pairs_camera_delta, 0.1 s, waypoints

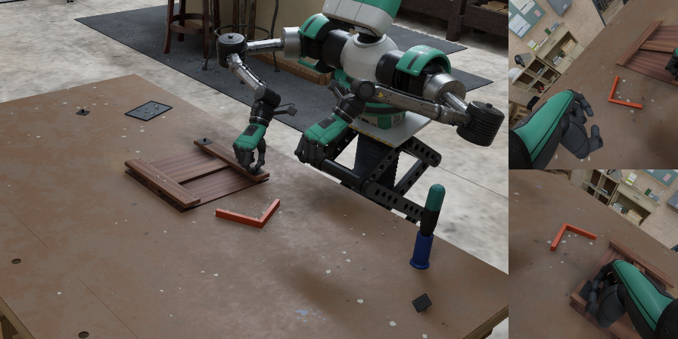R 1 7 1969, 8 94 34, -62 31 -72, 0, tips 18 36 106, 19 55 108, 7 44 66, -10 41 59, -21 41 54. L 151 -14 1716, -6 88 46, 90 -15 41, 9, tips 18 -30 107, 18 -64 108, 6 -44 74, -10 -40 66, -21 -39 59. Base. Camera 1714, 5 -88 -47

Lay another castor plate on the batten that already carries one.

R: position x=-3 y=+1 z=-1 thumb thumb_x=+1 thumb_y=+3 thumb_z=-1 index index_x=+0 index_y=-3 index_z=-1 middle middle_x=+0 middle_y=+0 middle_z=+0 ring ring_x=+0 ring_y=+0 ring_z=+0 little little_x=+0 little_y=+0 little_z=+0 | L: position x=+0 y=+0 z=+0 rotation rx=+0.1 ry=+0.0 rz=+0.0 grip=+1 thumb thumb_x=+0 thumb_y=+0 thumb_z=+0 index index_x=+0 index_y=+0 index_z=+1 middle middle_x=+0 middle_y=+0 middle_z=+0 ring ring_x=+0 ring_y=+0 ring_z=+0 little little_x=+0 little_y=+0 little_z=+0 | base forward=+0 left=+0 turn_left=+0.0
